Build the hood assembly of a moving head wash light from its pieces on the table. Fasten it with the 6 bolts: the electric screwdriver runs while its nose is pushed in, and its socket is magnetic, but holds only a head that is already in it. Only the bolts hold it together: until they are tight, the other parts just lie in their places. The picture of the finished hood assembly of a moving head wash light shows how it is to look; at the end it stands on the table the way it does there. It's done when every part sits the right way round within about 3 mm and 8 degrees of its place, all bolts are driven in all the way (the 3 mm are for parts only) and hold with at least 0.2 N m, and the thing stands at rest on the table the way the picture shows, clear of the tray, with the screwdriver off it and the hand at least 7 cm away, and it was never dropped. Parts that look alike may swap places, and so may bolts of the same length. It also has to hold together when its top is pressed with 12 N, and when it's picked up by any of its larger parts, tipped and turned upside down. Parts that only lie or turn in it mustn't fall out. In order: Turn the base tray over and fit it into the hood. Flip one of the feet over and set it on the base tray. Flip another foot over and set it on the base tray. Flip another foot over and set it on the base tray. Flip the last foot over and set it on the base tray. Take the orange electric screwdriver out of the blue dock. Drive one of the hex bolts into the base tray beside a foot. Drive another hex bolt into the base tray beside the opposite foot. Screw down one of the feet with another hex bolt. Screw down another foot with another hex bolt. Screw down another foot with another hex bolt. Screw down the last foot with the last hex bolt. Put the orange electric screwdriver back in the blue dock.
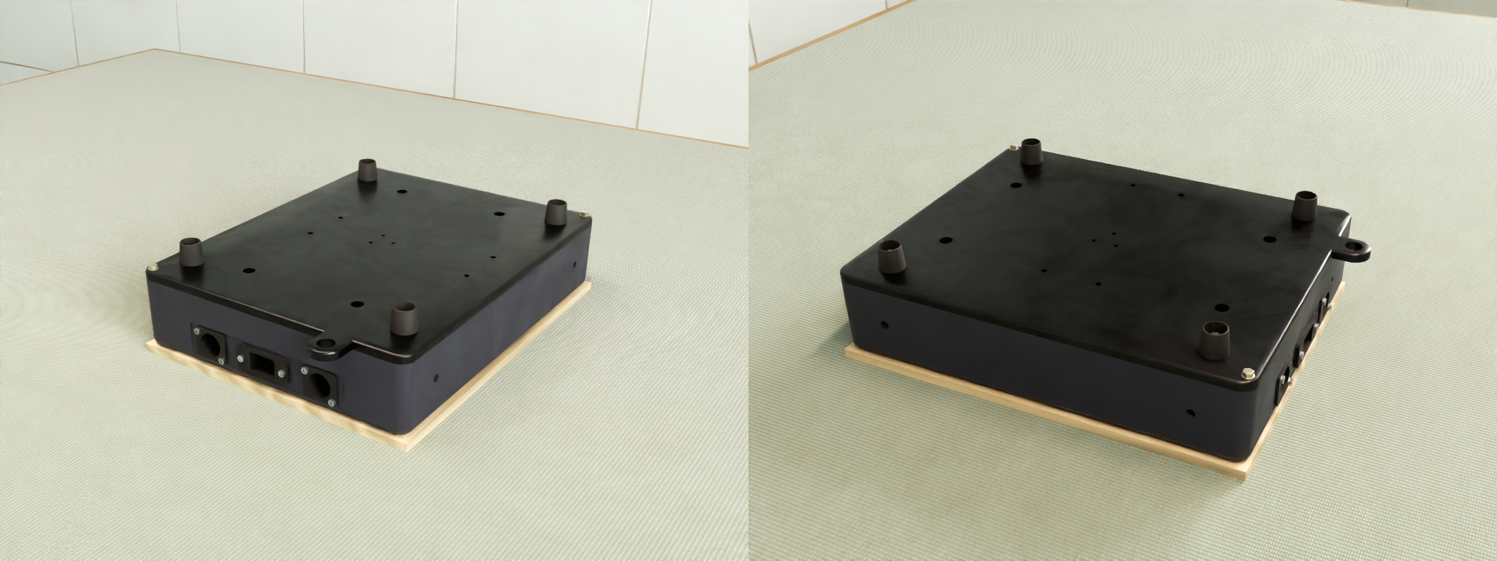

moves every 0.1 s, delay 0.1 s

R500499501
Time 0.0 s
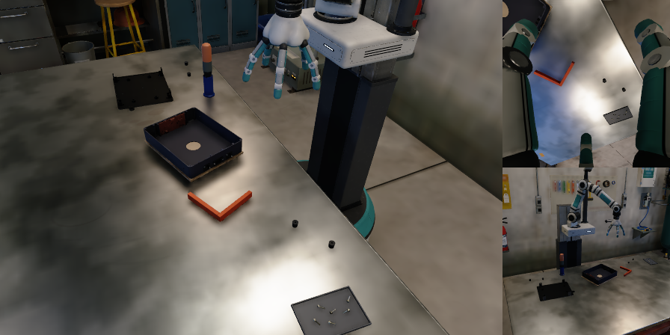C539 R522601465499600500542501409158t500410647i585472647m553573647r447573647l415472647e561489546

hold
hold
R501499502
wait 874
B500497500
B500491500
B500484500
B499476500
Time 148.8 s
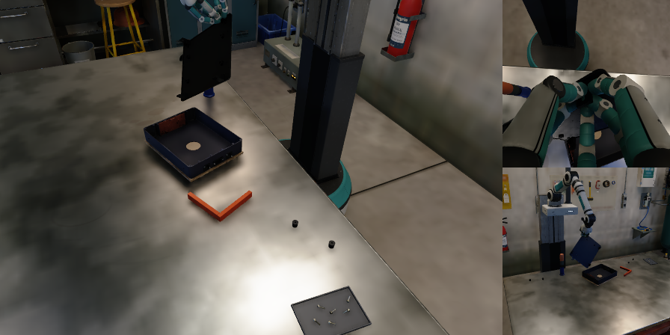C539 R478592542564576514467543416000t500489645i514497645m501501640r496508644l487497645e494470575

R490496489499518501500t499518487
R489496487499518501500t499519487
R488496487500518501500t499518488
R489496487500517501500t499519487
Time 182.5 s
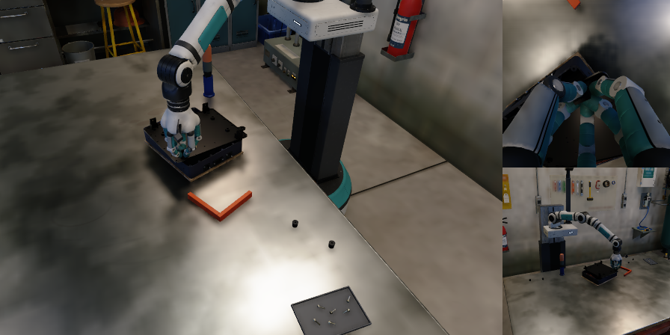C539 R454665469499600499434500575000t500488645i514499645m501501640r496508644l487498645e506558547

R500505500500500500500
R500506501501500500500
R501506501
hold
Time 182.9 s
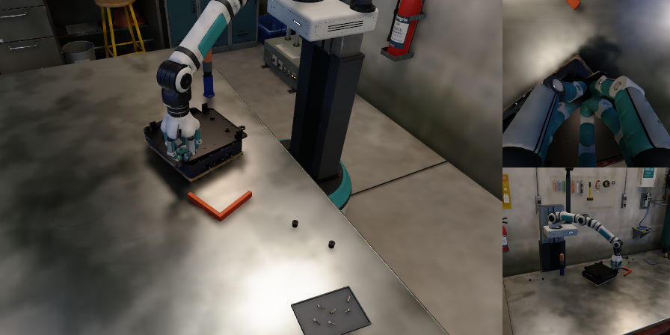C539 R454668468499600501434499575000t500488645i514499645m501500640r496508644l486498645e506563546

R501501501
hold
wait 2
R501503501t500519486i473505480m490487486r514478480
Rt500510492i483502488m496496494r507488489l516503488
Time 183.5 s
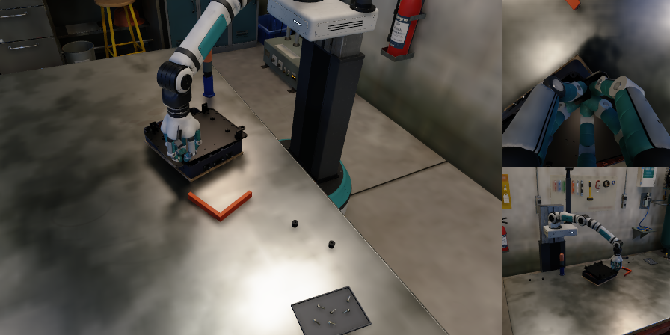C539 R454668468499600501434499575000t500488645i514499645m501500640r496508644l486498645e506564546

Rt500493499i502496498m508512503r495504499l498497498
Rt500484502i514492502m516523507r487515503l486493502
R501501502t500482502i514492502r487515503l484492503
Ri512495503m517523510r490512503l486493504
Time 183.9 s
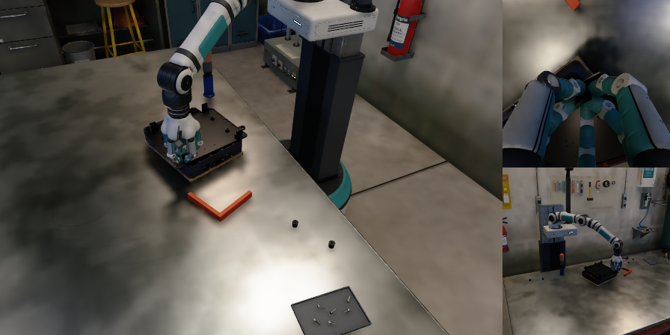C539 R454668468499600501434499575010t500481645i517495644m503505638r492513644l483496644e506565546

Rt500496500i505498501m517521509l494498501
Rm516520507l499500500
Rm515519507
Rm516520508
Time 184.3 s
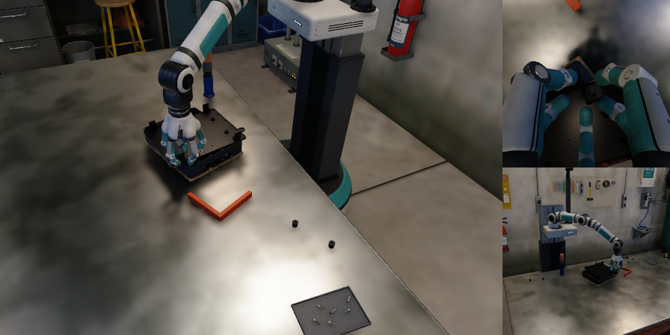C539 R455668468499600500434499575038t500470646i528491647m512517642r482524647l471490647e507564546

Rm508509504
Rm496494499
Rm492490497
hold
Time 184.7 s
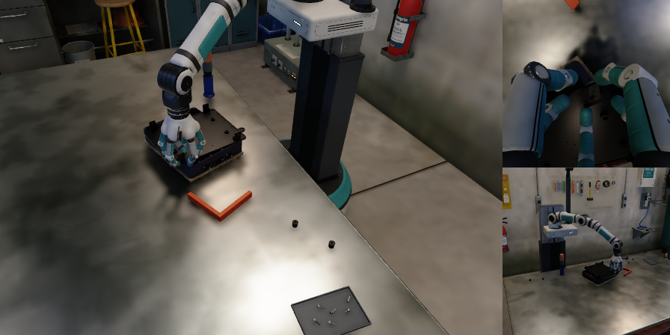C539 R454669468499600500434499575051t500470646i528491647m524533649r482525647l471491647e506564546

R501496501
R501491501
R501482503
R501471505
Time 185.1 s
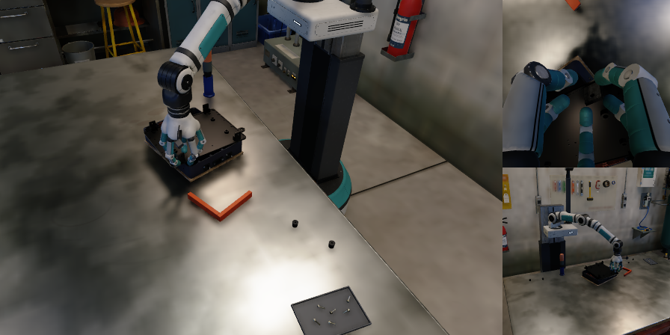C539 R454667468499600500434499575045t500470646i528491647m518525646r482525647l471491647e506563546

R499463508
R499461514
R499466516
R499475512
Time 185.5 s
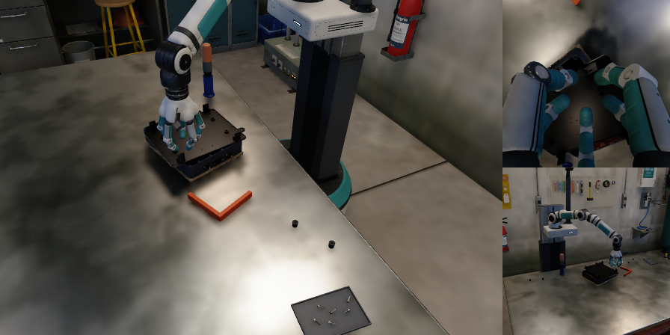C539 R454654471499600500434499575044t500470646i528491647m518525646r482525647l471491647e507549549

R500486507
R500494504
hold
hold
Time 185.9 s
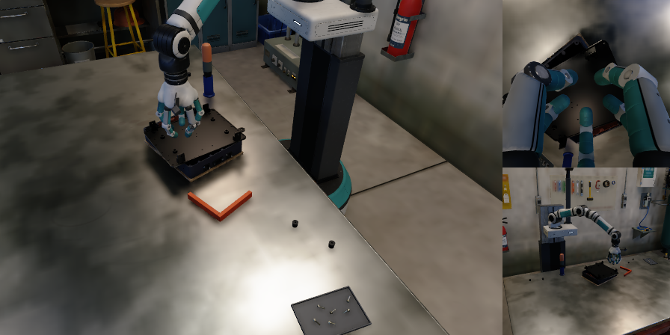C539 R454647474499600500434499575044t500470646i528491647m518525646r482525647l471491647e507542551

hold
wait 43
B500499500
B500491500
B500477500
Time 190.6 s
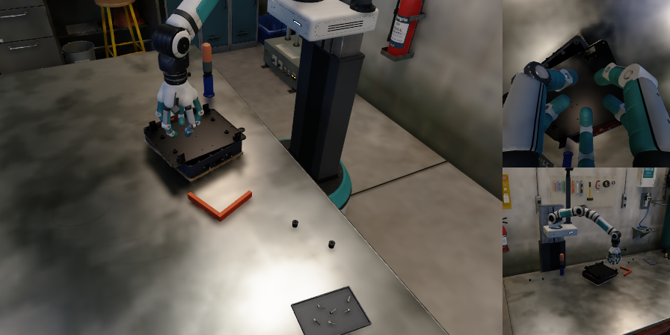C539 R453647475499600500434499575044t500470646i528491647m518525646r482525647l471491647e507542552

R500498504 B500462501
B501450501
B501443500
B501440500
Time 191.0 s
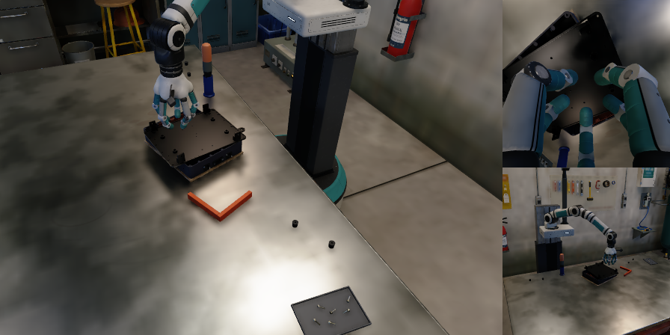C539 R446647490499600500434499575044t500470646i528491647m518525646r482525647l471491647e499542570

B500442501
B500448501
B500459500
B500473500
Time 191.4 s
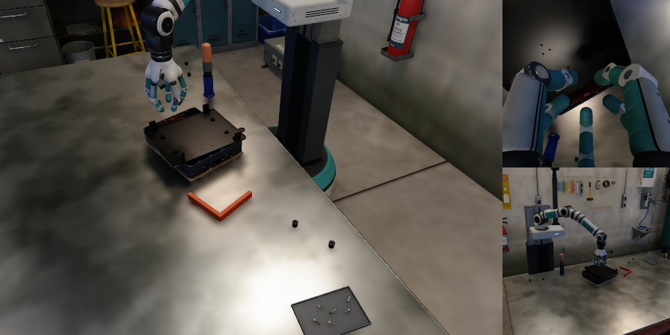C539 R437647512499600500434499575044t500470646i528491647m518525646r482525647l471491647e490543590

B500488500
hold
hold
hold
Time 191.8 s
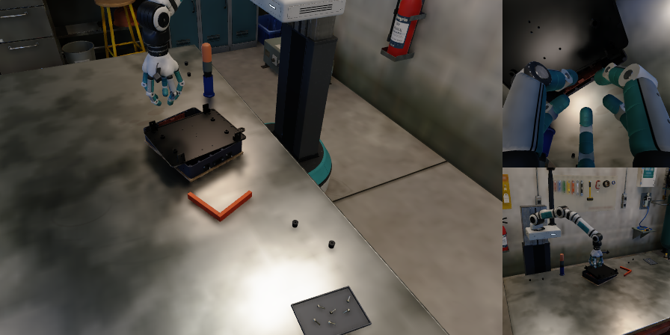C539 R435647516499600500434499575044t500470646i528491647m518525646r482525647l471491647e489543592

hold
hold
hold
hold
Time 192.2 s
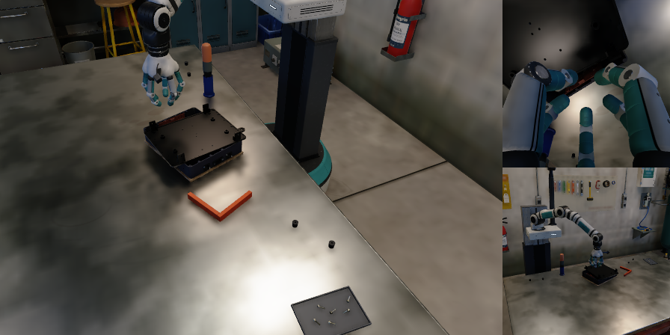C539 R435647516499600500434499575044t500470646i528491647m518525646r482525647l471491647e489542593

hold
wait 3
Rt500495502i507498502m503504502r498503502l494498503
Rt500480505i531490505m512517505r488517505l470490505
Rt500458505i556482499m523532505r478530504l445482499
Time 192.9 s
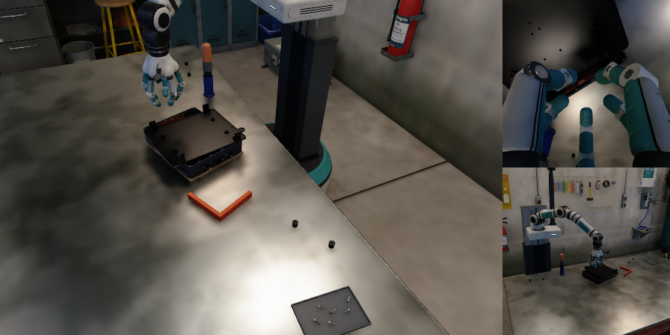C539 R435647516499600500434499575050t500467648i532489648m520527648r481527648l467489648e489542593

Rt500454500i572477482m526536500r471539499l429477482
Rt500465495i553483479m523532494r478531495l447483479
Rt500479494m514519494r486520494
Rt500489497i512496491l488496490
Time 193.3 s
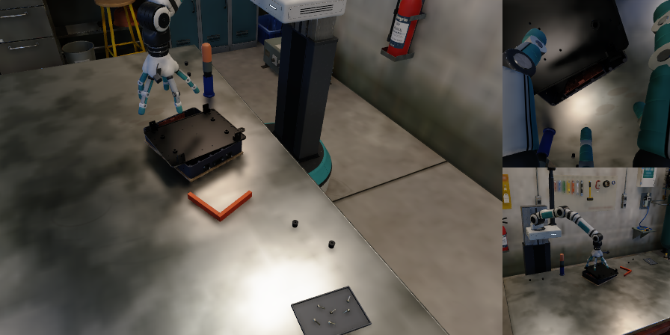C539 R435647516499600500434499575155t500414648i607465634m550569648r450569648l393465634e489542593

Rm503504499
hold
Rt500501500
Rt500502500
hold
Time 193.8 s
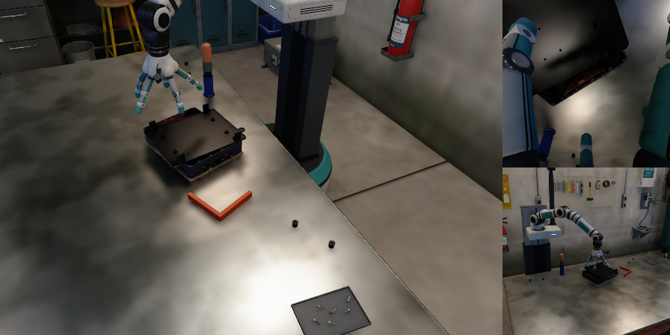C539 R435647516499600500434499575158t500410647i613463629m553573647r447573646l388463629e489542593

R504496501
R509492501501499501500m499499500r501499500
R519490501503495505500t500504500m497496500r503496500
R529492501506490510500t500507500m496494500r505493500
R536493499508485514500t500510500m495493500r506492500
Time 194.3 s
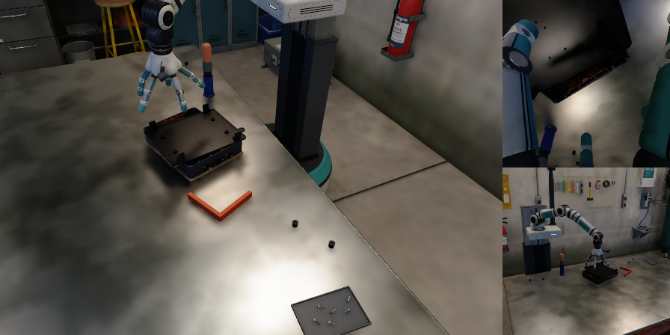C539 R440645516494600503430494571157t500413647i613463629m551570647r450570647l387463629e495536592

R538496498508482517500t500510500m494492500r506492500
R538498499508480517500t500508500m494492500r506492500
R537499501507480516500t500506500m494491500r506491500
R536499501506479515500t500506500m494491500r506491500
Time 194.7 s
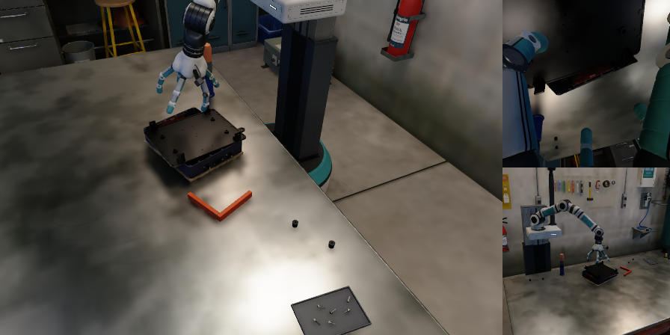C539 R455644515469595509418468548132t500425647i613463629m544560647r457559647l387463629e509528589

R536499501505478514500t500506500m494491500r506491500
R537499501504477513500t500507499m494491499r506491500
R537499501504476512500t500507499m493491499r507491500
R537499501503476511500t500508500m493491500r507491500
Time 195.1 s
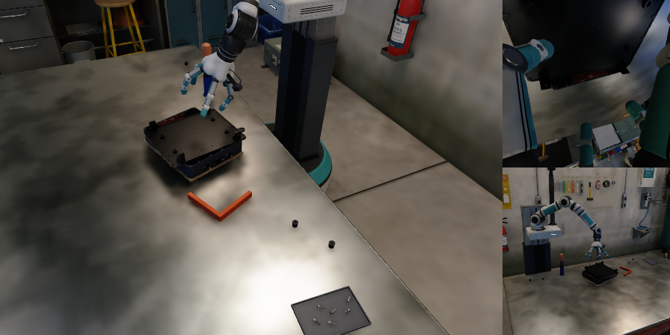C539 R470643515449586501416449517108t500434647i613463629m536549647r465548647l387463629e521522589

R537499502502475510500t500508500m493491500r507491500
R538499503502475509500t500509500m493491500r507490500
R538500503501475508500t500508500m493491500r507490500
R538502502501474506500t500509500m493491500r507490500
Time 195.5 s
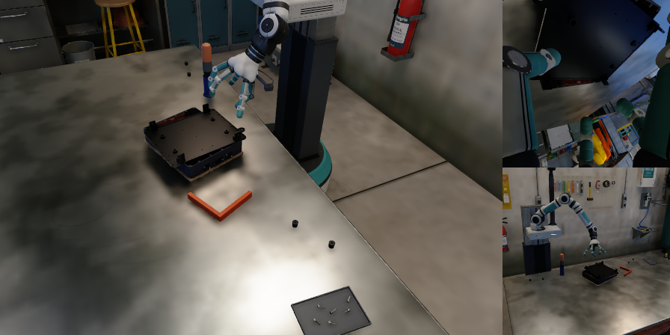C539 R486643514439578483424437485083t500444646i613463629m528538646r473537647l387463629e531516592

R539507501501474505500t500510500m493491500r507491500
R534516501501479503500t500511500m493491500r507491500
R527525501501486501500t500511500m493490500r507491500
R516525501500493500500t500511500m494491500r503495500
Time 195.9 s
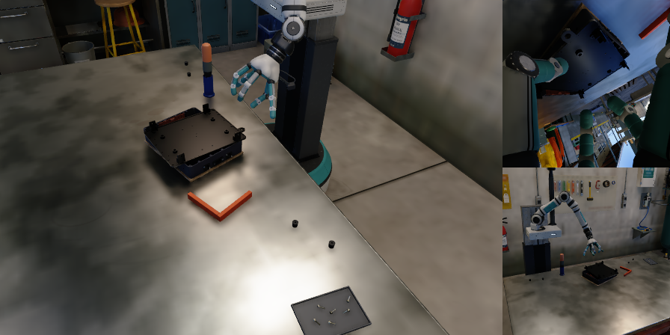C539 R500647514443574466436433462060t500455647i613463629m520529647r481527647l387463629e536515593

R508519501t500511500m497496500r503495500
R503510501t500511500m498496500
Rt500510500
Rt500503498i499500501m497495498r503496498l501500501
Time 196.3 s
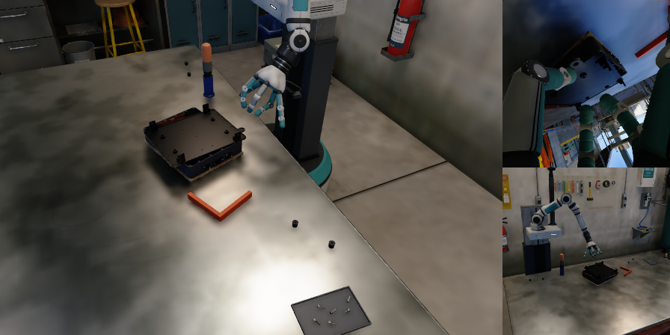C539 R505656514445574462438433458037t500471647i613463629m515521647r485520647l387463629e538520589

Rt500509495i496501504m493491495r507491495l503501503
Rt500513493i494502505m491488493r509488493l505502505
Ri493502506l506502505
Ri494502505l506502505
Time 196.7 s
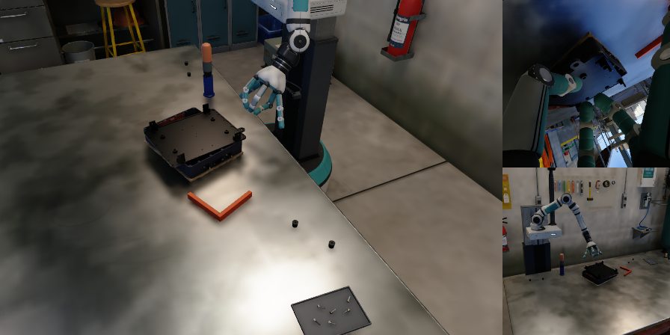C539 R505656514445574462438433458017t500481642i609464632m509512643r491512643l390464631e538520589

Rt500491507i503499498m507510506r493510506l495498496
Rt500490507i507498493
Ri507498494
hold
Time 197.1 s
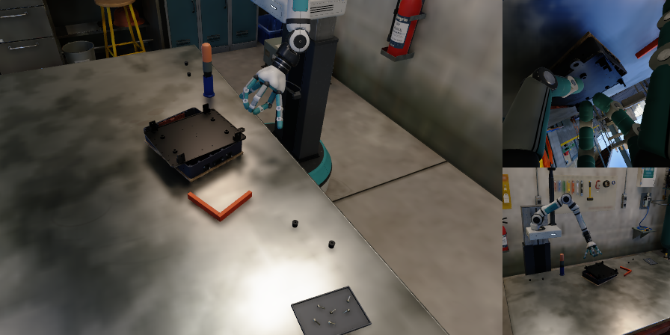C539 R505655514445574462438433458027t500478646i610464632m513517646r488517646l388463630e538520589

Ri502499498
hold
hold
Ri502499498
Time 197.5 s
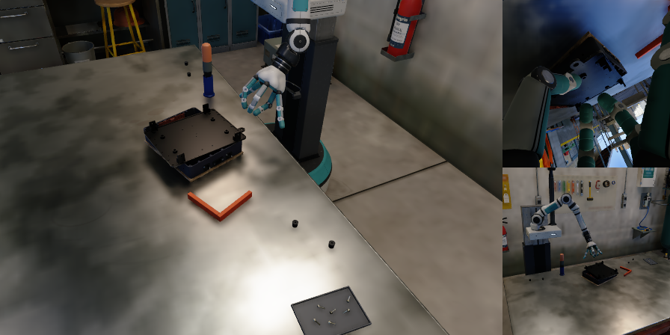C539 R505655514445574462438433458031t500476646i610464631m514519647r486519647l388463630e538520589

hold
hold
Ri501500499
hold
hold
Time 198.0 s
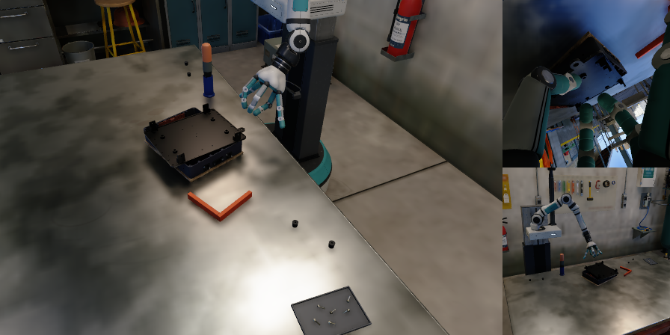C539 R505655514445574462438433458031t500476646i612463629m514519647r486519647l388463630e538520589

Ri502500498
hold
hold
Ri503499497
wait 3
Ri502499498
hold
hold
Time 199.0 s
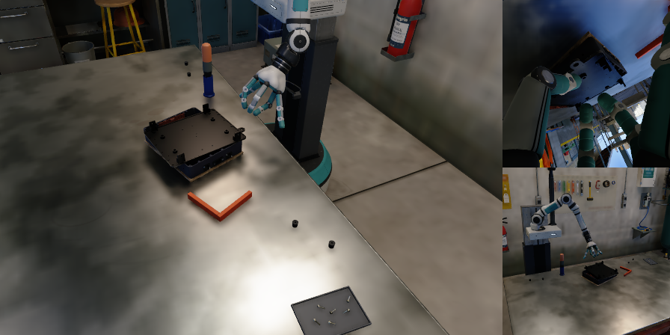C539 R505655514445574462438433458031t500476646i612464630m514519647r486519647l388463630e538520589

Ri500500499
hold
hold
hold
Ri502499498
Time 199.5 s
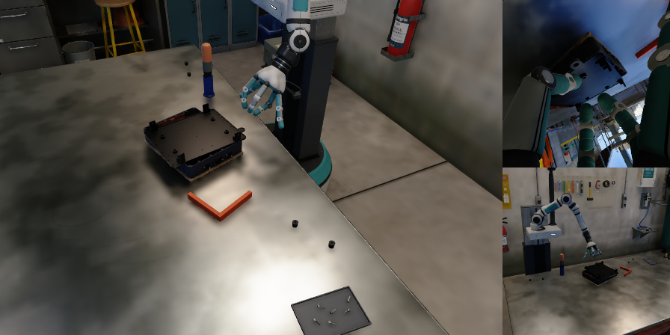C539 R505655514445574462438433458031t500476646i609465632m514519647r486519647l388463630e538520589

Ri502499498
hold
Ri504499496
hold
hold
Ri502499498
hold
hold
Ri504499496
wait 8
R500501502500500501500
R499505502498500504500
R499511502496500507500
R499517502493500509500
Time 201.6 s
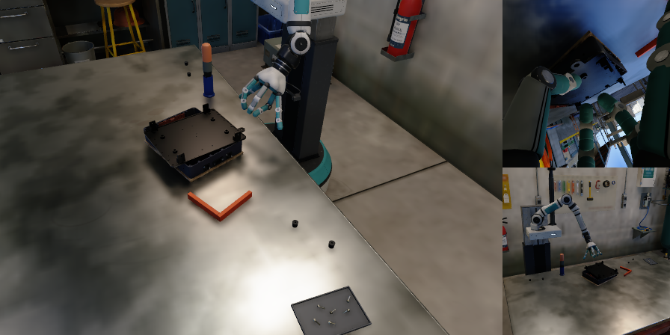C539 R505658514441570461442429460031t500476646i609465633m514519647r486519647l388463630e539523587

R498521502491499512500
R498523503491499513500
R499523503491500513500
R498520501492500511500
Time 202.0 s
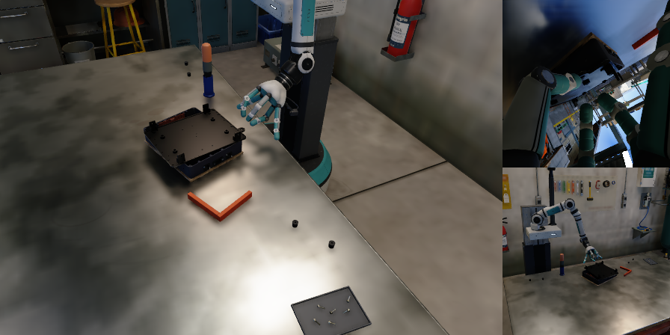C539 R504667514430554452456416470031t500476646i609465633m514519647r486519647l388463630e544538580

R495517500494500509500
R493511498496499506500
R492506497
R491503495
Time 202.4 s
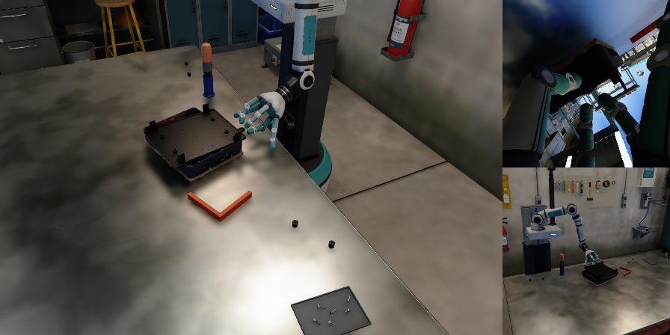C539 R501672513426544449464410475031t500476646i609465633m514519647r486519647l388463630e545547577

R491502495
R492501495
R494501496
hold
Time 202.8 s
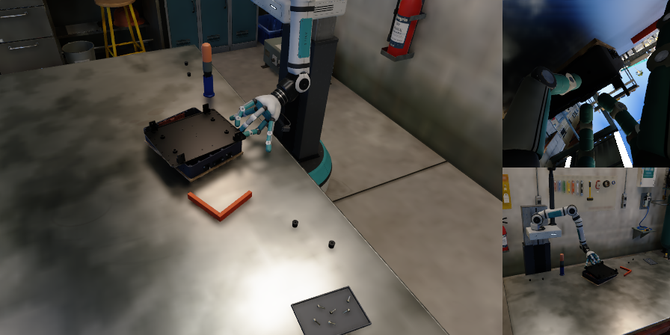C539 R498673511426544449464410475031t500476646i609465633m514519647r486519647l388463630e542549576

R499499501
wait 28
Rm499500500r500499500l499500499
Rt500503500m497497500r503497500
Rt500505500m497496500r503496500
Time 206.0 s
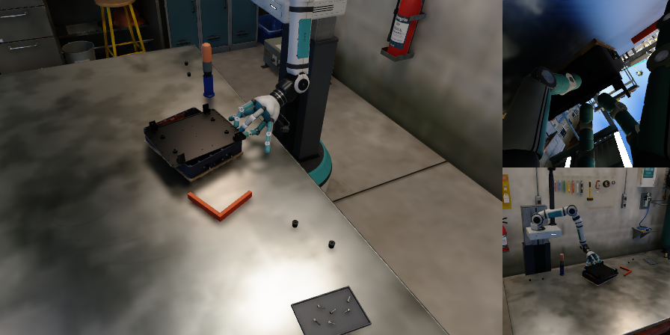C539 R497674510426544449463410475030t500476646i609465633m514519647r486519647l389464631e541549576

Rm497495500r503495500
Rt500505500m497495500r503495500
Rt500505500m497495500r504495500
Rt500505500m498497499r501499499
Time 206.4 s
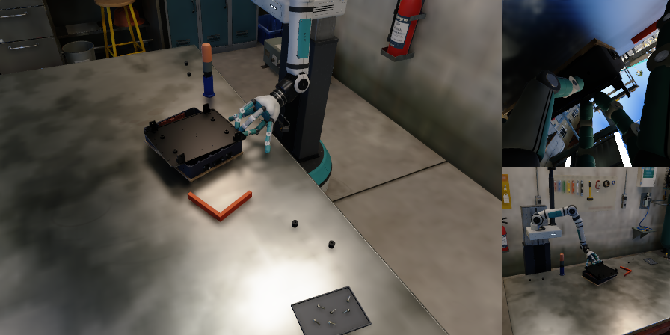C539 R497674510426544449464410475018t500483647i609465633m510514647r490514647l389464631e541549576

Rt500505500m500500499
R500500501t500505500
Rt500505500
Rt500505500
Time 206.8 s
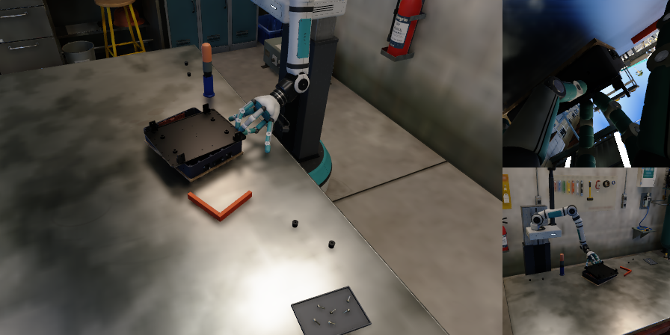C539 R497674510426544449464410475014t500489647i609465633m510514647r490514647l389464631e541549576

Rt500505500
Rt500503500
Rt500508494i502499498m495492496r505493496l499500499
Rt500516488i499500501m490486491r509486491l502501502
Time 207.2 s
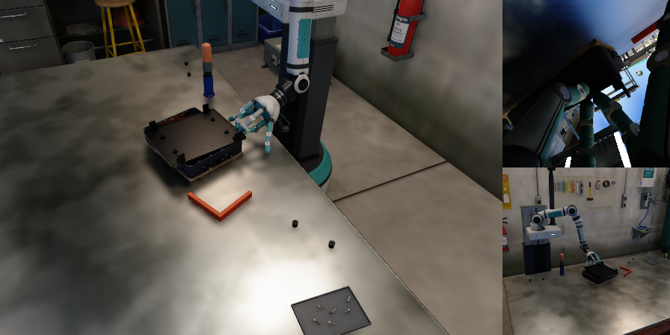C539 R497674510426544449464410475011t500493647i609465633m510514647r490514647l389464631e541549576

Rt500521484i496501503m488482487r512483488l505502504
R500499502500501500500i495502504r510485489l507502505
Rt500521484i495502504l506502505
Ri494502504l506502504
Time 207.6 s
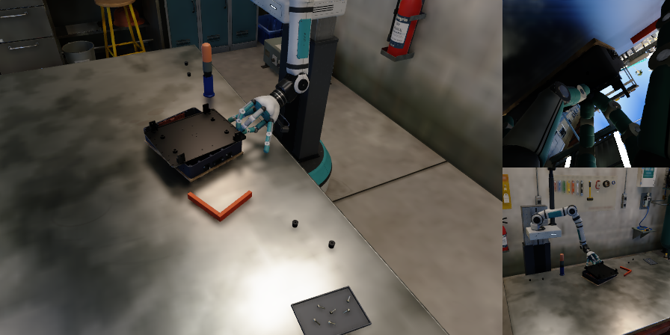C539 R497674510426544449464410475007t500493646i605466636m509512646r493511645l395466636e541549575

Ri494502504l506502504
Ri495502503r508485490
Ri494502503l506502503
Ri495502503l506502503
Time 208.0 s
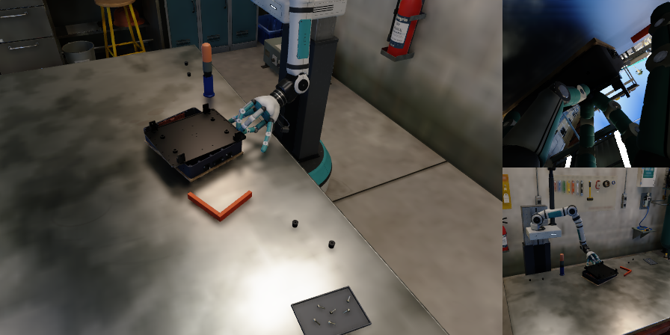C539 R497674510426544449464410476007t500494646i598468640m509512646r493511645l401468640e541549575

Ri495502503l506502503
Ri495501502l506502503
Rm489483488l504501502
Ri497501501
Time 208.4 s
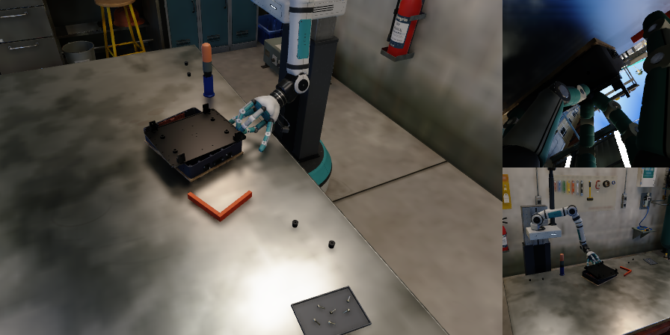C539 R497674510426544449464410476007t500493646i592470644m509512646r494511645l409470644e541549575

Rr507485490
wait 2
Rm489482488
hold
Rt501521484
Rt501521484
Rt501521484
Rt501521484m490482487
Rt501521484
Rt501521484r506485490
Rt501521484
Rt501521484
Rt501521484
Rt501521484
Rt501521484
Rt501521484
Rt501521484
Rt501521484
Rt502521484m491481487
Rt502521484
Rt502521484r505485490
Rt502521484
Rt502521484
Rt502521484
Rt502521484
Rt502521484
Rt502521484
Rt502521484
Rt502521484
Rt502521484
Rt502521484
Rt502521484
Rt502522484r504484490
Rt502522484m492481487r504484491
Rt502522484
Rt502522484
Rt502522484
Rt502522484
Rt502522484r503485491
Rt502522484
R501498501t503522484
R501493501501500498500t503522484
R500484501502500497500t503522484
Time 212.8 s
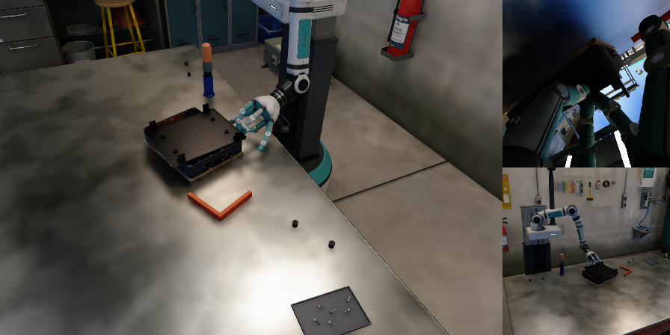C539 R497673510426545449463410475006t500493646i589471645m509512645r493510645l411471645e541548576

R499471500504500495500t503522484m492481488
R498463499505501493500t503522483r503486492
R495459497505501492500t503522483
R492460496505500492500t503522484m492483489
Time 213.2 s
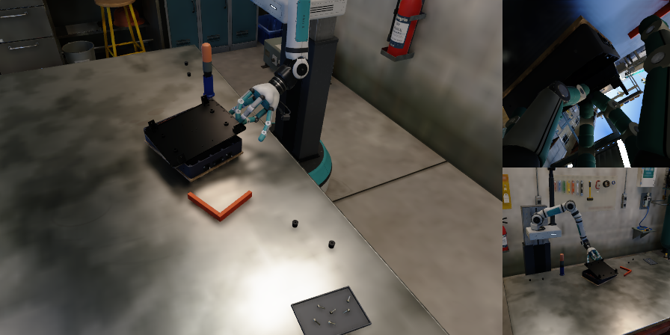C539 R497662510430552452457415471005t500493646i589471645m509510645r493510645l411471645e539537580

R489460495506500492500t503522484
R488462495506501492500t503522484
R487463493505501492500t503522484r503485492
R485465491505500492500t503521484
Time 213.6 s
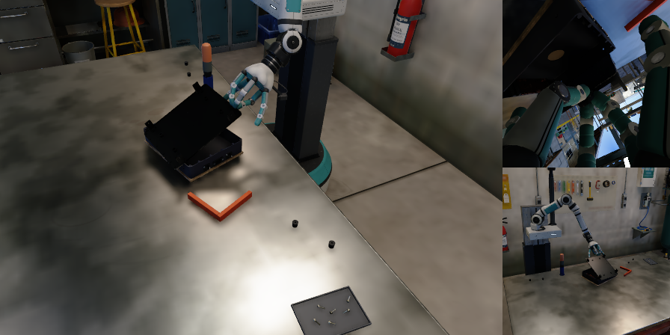C539 R491645507437565457446424463004t500494645i589471645m508510645r493510645l411471645e533518591

R483466490505500492500t503521484m492484489
R481467489505500493500t503521484
R480468488505500493500t503521485r502484491
R479468487505500492500t503520485
